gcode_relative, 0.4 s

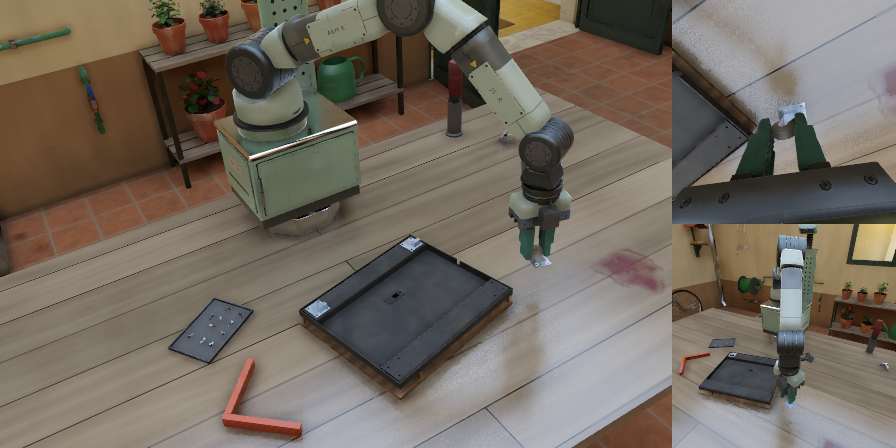R 506 260 92, 1 0 -100, 29 96 1, 26. Camera 1191 -469 869, -73 35 -58, 48 87 -9

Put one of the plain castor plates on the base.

G91 G1 X-4.9 Y-43.0 Z7.7 A-0.3 B0.0 C-25.1 S0.0
